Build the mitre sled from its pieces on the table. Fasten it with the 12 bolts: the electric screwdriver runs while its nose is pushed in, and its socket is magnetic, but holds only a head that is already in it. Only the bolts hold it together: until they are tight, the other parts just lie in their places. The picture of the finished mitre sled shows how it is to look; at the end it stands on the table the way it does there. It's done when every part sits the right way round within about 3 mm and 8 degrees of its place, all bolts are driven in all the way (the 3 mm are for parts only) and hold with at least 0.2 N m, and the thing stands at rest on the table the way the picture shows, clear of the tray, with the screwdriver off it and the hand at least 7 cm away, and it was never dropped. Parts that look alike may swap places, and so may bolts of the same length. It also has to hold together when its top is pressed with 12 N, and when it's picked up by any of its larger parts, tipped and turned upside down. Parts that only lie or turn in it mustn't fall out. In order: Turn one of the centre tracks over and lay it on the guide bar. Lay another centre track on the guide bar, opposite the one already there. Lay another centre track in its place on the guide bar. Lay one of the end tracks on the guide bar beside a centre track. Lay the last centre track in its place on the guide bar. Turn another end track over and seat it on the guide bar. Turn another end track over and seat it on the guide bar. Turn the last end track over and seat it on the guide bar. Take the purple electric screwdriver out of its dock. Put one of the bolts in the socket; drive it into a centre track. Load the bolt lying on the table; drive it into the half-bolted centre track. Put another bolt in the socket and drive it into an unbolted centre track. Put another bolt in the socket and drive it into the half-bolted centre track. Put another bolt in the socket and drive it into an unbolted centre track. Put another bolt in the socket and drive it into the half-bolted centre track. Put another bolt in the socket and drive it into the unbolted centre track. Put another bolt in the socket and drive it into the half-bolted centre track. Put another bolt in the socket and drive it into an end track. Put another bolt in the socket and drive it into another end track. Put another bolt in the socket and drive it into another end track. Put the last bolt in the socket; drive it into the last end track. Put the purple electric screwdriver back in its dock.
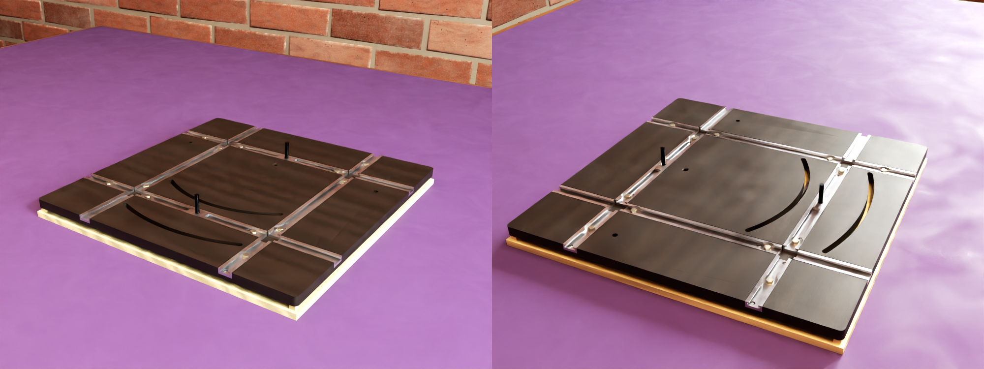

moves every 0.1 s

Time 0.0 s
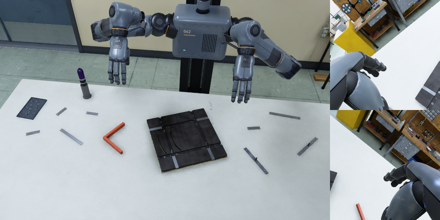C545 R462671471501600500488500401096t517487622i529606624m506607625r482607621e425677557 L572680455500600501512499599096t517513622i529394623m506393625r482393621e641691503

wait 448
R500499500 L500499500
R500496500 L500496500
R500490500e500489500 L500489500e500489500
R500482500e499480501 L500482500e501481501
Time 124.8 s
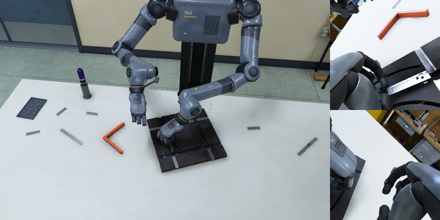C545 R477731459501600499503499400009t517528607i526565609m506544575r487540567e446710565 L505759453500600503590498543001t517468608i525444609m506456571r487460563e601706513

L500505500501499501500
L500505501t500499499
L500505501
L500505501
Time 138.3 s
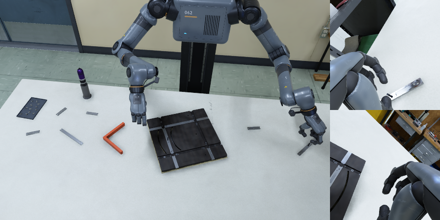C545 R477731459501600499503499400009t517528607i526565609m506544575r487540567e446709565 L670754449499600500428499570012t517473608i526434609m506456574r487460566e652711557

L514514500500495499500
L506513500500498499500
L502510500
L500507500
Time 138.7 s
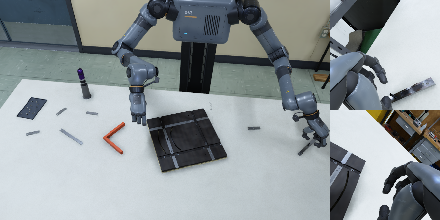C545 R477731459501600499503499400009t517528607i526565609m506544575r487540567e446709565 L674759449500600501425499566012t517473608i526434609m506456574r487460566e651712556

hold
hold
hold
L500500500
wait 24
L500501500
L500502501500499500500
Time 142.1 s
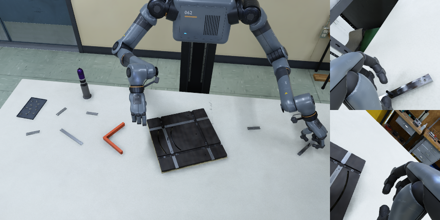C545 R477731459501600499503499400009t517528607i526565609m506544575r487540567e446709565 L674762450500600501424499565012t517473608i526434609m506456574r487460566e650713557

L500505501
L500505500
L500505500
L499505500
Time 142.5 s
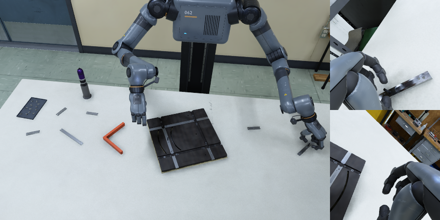C545 R477731459501600499503499400009t517528607i526565609m506544575r487540567e446709565 L674764450500600501424499565012t517473608i526434609m506456574r487460566e650713557

L500506500
L500506500
L500505499
L500504499
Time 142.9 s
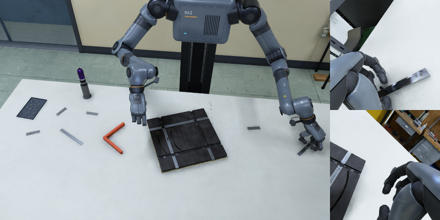C545 R477731459501600499503499400009t517528607i526565609m506544575r487540567e446709565 L674767450500600501424499565012t517473608i526434609m506456574r487460567e649714556

L500504500
L500505500
L500500500
hold
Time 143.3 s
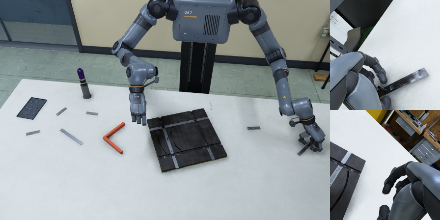C545 R477731459501600499503499400009t517528607i526565609m506544575r487540567e446709565 L673767449500600501424499565012t517474608i526434609m506456574r487460566e649714556

hold
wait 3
Lt500499500i500501500
Lt500495500i500505500
L500501500
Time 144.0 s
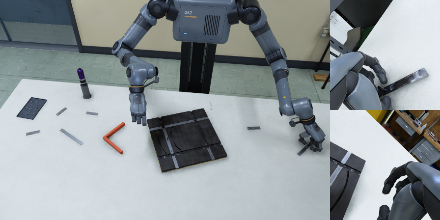C545 R477731459501600499503499400009t517528607i526565609m506544575r487540567e446709565 L674767449500600501424499565010t518472608i526435609m506456574r487460566e649714556

Li500505500
Li500505500
Lt500499500i500505500
Lt500499500i500505500
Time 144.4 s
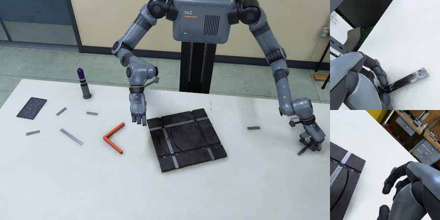C545 R477731459501600499503499400009t517528607i526565609m506544575r487540567e446709565 L674768449500600501424499565003t518469608i525442609m506456574r487460566e649714556

Lt500497500i500501500
Lt500500499i500501499r500500499
Lm500500498r500500498
Lt500499499i500503499m500500497r500500497
hold
Lm500500498
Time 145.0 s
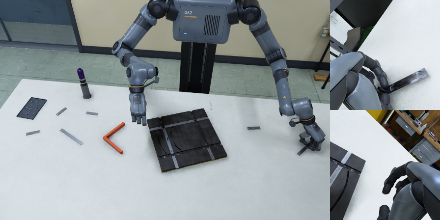C545 R477731459501600499503499400009t517528607i526565609m506544575r487540567e446709565 L674768449500600501424499565002t517469607i525443609m506456572r487460564e649714556

hold
Lr500499499
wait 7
L500498501
L500494501
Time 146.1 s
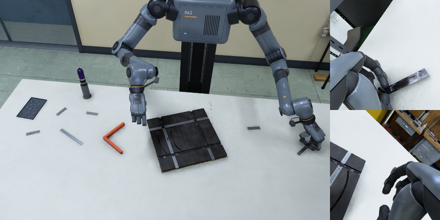C545 R477731459501600499503499400009t517528607i526565609m506544575r487540567e446709565 L673767450500600501424499565002t517468607i525444609m506456571r487459563e649714556

L500488500t500498500
L500481500i500502499
L497475501500501500500
L493472501500503501500
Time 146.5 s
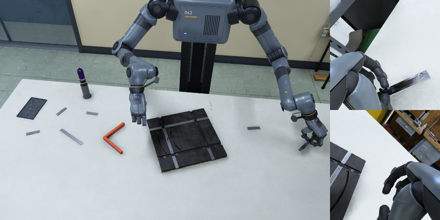C545 R477731459501600499503499400009t517528607i526565609m506544575r487540567e446709565 L673758450499600500425499566002t517468608i525444609m506456571r487459563e650713557

L487474501500506500500t501498499
L479479502500509500500
L471485503500513500500
L465489503500516500500e505497509
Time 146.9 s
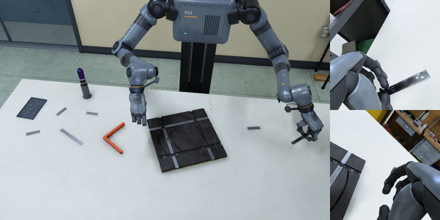C545 R477731459501600499503499400009t517528607i526565609m506544575r487540567e446709565 L662750451500600500437500578002t517468608i525444609m506456571r487459563e652712560

L462493504500517501500
L460494505500518501500
L461496506501518500500
L461496505500518500500
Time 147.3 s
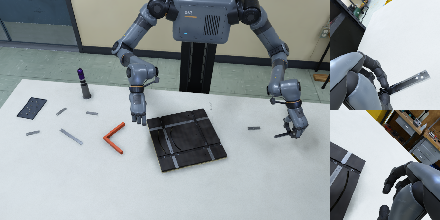C545 R477731459501600499503499400009t517528607i526565609m506544575r487540567e446709565 L645747453500600501460500592002t517468608i525444609m506456571r487459563e653711563

L461496504500518501500
L461497505500518501500
L461497505500518501500e504496499
L460496505500518500500
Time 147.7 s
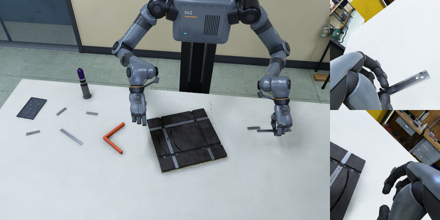C545 R477731459501600499503499400009t517528607i526565609m506544575r487540567e446709565 L627746455500600501487500599002t517468608i525444609m506456571r487459563e654710564

L460496504500518500500
L460497504501518501500
L460498504500518501500t500498499
L460499505500518501500
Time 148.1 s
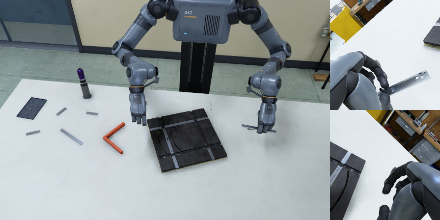C545 R477731459501600499503499400009t517528607i526565609m506544575r487540567e446709565 L609745457500600501514499599002t517468608i525444609m506456571r487459563e655709561

L461501506500518500500
L461502505500518500500
L460504505500518501500
L460504505500518501500
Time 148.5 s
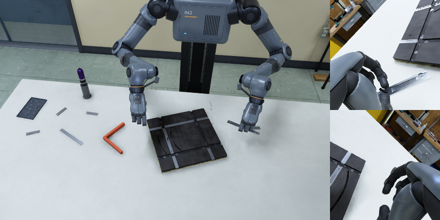C545 R477731459501600499503499400009t517528607i526565609m506544575r487540567e446709565 L592746460500600501541499591002t517468608i525444609m506456571r487459563e653709556

L460504505500518500500
L460504505500518500500
L460504505500518501500
L461503505500517501500
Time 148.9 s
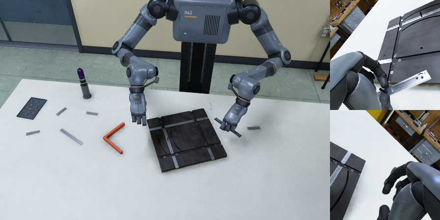C545 R477731459501600499503499400009t517528607i526565609m506544575r487540567e446709565 L574748462501600501565499576002t517468608i525444609m506456571r487459563e650710547

L461503505500518501500
L461503504500518501500
L462505504501517500500
L464506505500516500500
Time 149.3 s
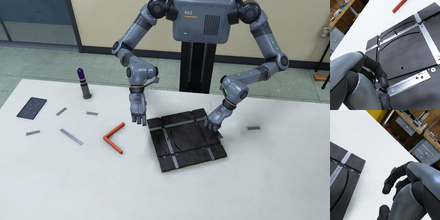C545 R477731459501600499503499400009t517528607i526565609m506544575r487540567e446709565 L557750464501600501582499557002t517468608i525444609m506456571r487459563e644710538

L469508504500514501500
L476509503500511501500
L484510501500508500500
L491510501500504500500
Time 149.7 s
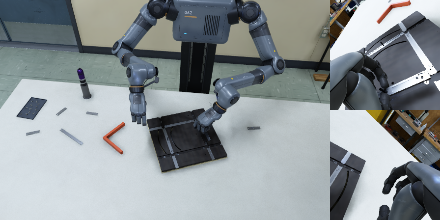C545 R477731459501600499503499400009t517528607i526565609m506544575r487540567e446709565 L547755465501600501590499543002t517468608i525444609m506456571r487459563e638711532

L496508501500502501500
L499507500
L500504500
hold
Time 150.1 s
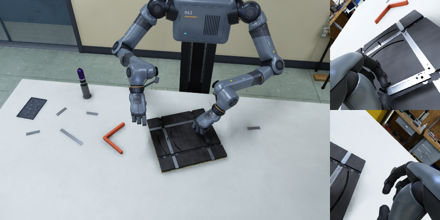C545 R477731459501600499503499400009t517528607i526565609m506544575r487540567e446709565 L547757465500600501591499542002t517468608i525444609m506456571r487459563e637711532

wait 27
L500501500
L500502499501499500500
L500504499
L499504499501499500500
